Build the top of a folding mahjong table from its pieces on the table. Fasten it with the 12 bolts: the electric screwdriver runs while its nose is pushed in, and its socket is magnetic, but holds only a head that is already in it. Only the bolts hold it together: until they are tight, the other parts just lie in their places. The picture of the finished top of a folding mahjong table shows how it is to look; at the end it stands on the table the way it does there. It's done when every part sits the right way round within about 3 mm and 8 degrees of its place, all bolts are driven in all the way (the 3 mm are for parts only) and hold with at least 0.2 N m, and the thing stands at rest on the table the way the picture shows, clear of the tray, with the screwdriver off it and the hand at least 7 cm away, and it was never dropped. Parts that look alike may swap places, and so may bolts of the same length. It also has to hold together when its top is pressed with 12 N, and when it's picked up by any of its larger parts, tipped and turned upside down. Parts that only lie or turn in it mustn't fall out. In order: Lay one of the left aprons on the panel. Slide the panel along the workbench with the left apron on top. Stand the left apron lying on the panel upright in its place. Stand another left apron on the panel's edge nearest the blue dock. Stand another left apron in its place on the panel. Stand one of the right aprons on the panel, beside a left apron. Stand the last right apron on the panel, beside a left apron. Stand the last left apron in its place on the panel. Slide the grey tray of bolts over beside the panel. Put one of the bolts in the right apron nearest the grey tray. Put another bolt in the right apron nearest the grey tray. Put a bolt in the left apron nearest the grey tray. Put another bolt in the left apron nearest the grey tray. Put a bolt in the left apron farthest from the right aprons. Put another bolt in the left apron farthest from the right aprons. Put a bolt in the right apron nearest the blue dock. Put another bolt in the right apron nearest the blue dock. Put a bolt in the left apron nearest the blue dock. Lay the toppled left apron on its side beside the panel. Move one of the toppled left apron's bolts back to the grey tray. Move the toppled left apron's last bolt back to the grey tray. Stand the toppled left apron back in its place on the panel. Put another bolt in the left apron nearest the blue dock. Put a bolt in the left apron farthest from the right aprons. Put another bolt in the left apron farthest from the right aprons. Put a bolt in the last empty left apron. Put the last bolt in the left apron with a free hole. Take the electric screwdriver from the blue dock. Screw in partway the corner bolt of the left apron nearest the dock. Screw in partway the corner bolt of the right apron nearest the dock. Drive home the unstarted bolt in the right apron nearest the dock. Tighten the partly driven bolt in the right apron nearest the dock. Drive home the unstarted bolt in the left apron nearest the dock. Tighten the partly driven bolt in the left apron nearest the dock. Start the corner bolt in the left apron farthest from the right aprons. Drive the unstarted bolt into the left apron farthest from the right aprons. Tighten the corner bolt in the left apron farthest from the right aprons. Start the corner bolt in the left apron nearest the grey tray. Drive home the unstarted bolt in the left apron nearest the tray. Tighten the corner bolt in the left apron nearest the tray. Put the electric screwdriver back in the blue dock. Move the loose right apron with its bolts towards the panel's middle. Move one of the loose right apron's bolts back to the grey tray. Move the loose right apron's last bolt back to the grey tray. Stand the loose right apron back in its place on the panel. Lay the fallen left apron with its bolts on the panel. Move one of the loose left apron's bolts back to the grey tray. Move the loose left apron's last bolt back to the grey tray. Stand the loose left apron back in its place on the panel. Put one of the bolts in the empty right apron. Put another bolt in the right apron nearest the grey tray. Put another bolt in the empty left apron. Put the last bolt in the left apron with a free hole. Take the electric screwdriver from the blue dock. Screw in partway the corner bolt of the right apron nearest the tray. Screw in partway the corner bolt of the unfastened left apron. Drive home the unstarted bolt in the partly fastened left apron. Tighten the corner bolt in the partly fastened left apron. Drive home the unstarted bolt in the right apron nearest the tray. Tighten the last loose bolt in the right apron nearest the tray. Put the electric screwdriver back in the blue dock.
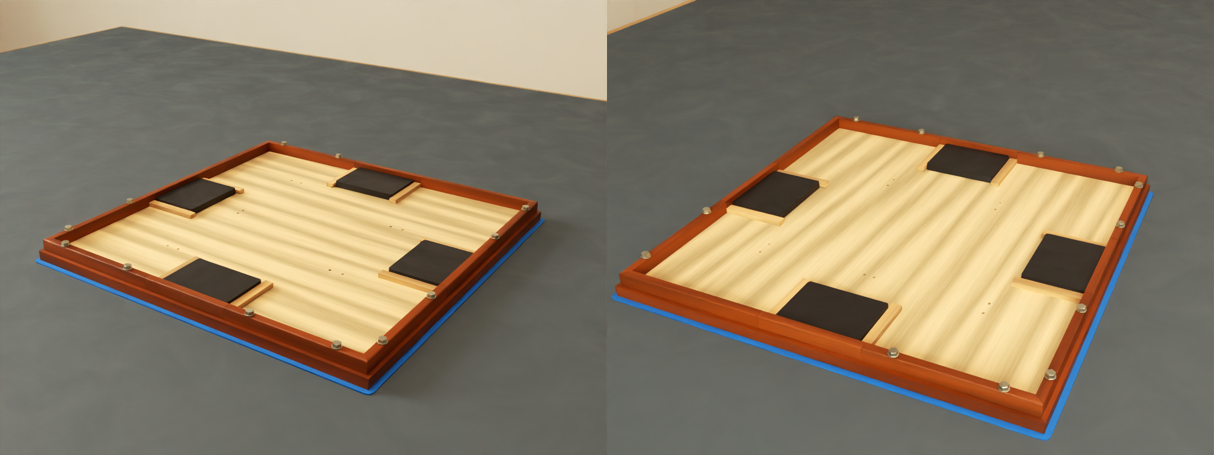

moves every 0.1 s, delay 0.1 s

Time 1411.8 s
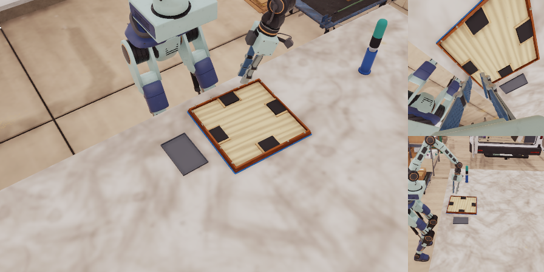C551 R535739508469595492523500403029e513612559

R543489510502472496500
R540492510502475496500
R531495507502480497504
R521498504502487498500
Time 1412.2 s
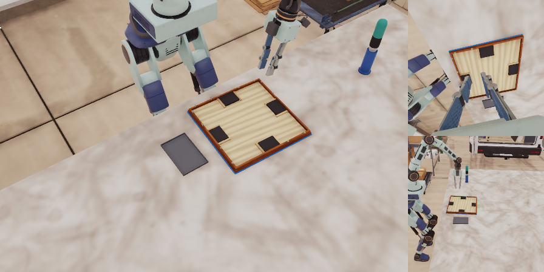C551 R554734513479597484562500421035e512611563

R511500502501493499500
R504501501
R501500501
R500500500500500499500
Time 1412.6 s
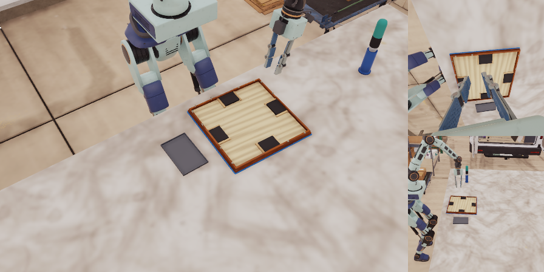C551 R557734514481597483567500425034e513611563

hold
hold
B500501500
B500505500
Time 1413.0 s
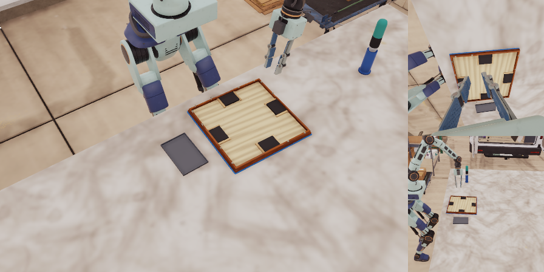C551 R558734514482597483567500425034e513611563

B500511500
B500518500
B500524500
B500528500
